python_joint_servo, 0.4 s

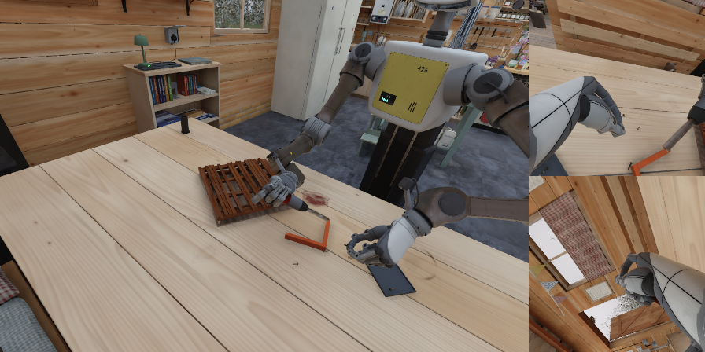R joints 43 -2 -14 57 157 -20 8, 793 132 276, 26 57 78, 89 18 -43, 0, tips 25 82 121, 26 84 102, 6 44 77, -12 37 70. L joints 27 64 -48 111 25 -41 117, 676 294 135, 30 -65 -70, -84 -53 13, 0, tips 19 -45 122, 20 -56 123, 7 -48 69, -11 -46 61. Torso joints 730. Base. Camera 1104 474 605, -50 -65 -57, -83 55 9
right.servo_j([0.749, -0.042, -0.250, 0.990, 2.737, -0.342, 0.142])
right.gripper.move(0.000)
right.move_thumb(0.025, 0.082, 0.121)
right.move_index(0.026, 0.084, 0.102)
right.move_middle(0.006, 0.044, 0.077)
right.move_ring(-0.012, 0.037, 0.070)
left.servo_j([0.479, 1.119, -0.833, 1.934, 0.434, -0.716, 2.050])
left.gripper.move(0.000)
left.move_thumb(0.019, -0.045, 0.122)
left.move_index(0.020, -0.056, 0.123)
left.move_middle(0.007, -0.048, 0.069)
left.move_ring(-0.011, -0.046, 0.061)
torso.move(0.730)
base.move(0.000, 0.000, 0.000)

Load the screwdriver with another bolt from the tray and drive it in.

right.servo_j([0.753, -0.033, -0.270, 0.984, 2.792, -0.339, 0.101])
right.move_thumb(0.028, 0.096, 0.109)
right.move_index(0.025, 0.078, 0.100)
right.move_middle(0.006, 0.046, 0.073)
right.move_ring(-0.013, 0.040, 0.067)
left.servo_j([0.488, 1.105, -0.832, 1.922, 0.427, -0.733, 2.053])
left.move_thumb(0.019, -0.050, 0.121)
left.move_index(0.021, -0.052, 0.121)
